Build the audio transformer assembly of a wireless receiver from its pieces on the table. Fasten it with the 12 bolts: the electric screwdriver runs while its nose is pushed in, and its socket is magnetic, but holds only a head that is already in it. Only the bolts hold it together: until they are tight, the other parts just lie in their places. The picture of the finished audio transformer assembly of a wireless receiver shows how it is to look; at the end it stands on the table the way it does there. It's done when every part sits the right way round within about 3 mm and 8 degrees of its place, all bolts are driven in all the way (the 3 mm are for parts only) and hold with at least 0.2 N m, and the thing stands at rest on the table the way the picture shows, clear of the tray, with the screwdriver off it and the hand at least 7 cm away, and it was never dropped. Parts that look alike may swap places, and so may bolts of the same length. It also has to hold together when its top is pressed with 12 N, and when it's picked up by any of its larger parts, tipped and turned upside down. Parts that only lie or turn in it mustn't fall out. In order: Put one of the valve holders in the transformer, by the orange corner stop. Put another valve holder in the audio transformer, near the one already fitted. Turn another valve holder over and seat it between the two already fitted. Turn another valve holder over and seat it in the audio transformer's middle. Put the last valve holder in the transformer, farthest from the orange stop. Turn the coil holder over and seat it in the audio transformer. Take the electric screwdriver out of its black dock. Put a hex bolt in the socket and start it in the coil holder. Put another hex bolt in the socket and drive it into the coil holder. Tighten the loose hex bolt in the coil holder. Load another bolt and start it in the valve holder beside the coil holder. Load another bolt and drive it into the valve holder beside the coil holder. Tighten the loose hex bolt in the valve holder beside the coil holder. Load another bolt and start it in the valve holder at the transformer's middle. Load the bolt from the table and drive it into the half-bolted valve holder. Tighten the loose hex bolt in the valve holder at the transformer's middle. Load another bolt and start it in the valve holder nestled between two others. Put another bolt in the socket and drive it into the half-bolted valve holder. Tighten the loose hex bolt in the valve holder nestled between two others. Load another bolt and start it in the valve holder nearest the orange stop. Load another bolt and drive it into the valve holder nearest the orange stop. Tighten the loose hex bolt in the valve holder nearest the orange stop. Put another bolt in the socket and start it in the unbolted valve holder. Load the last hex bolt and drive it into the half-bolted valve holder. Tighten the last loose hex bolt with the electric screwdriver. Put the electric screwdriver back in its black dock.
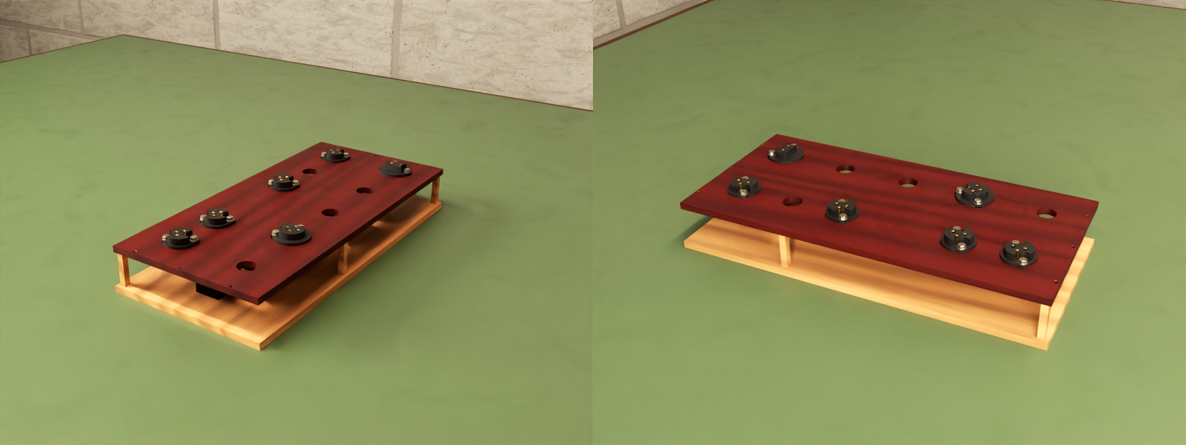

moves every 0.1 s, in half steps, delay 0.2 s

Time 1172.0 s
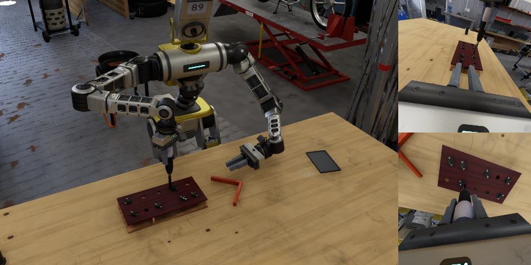C534 R470714526501600499442500418034e398655540 L525728536411519459458499591017e581716630

hold
hold
hold
hold
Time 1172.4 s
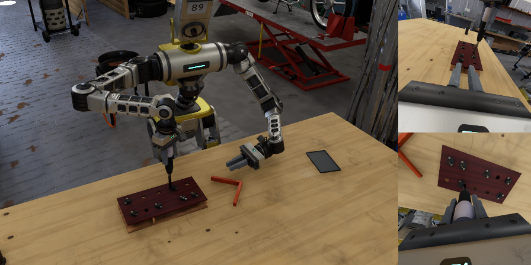C534 R470714526501600499442500418034e398655540 L525728536411519459458499591017e581716630

hold
hold
hold
hold
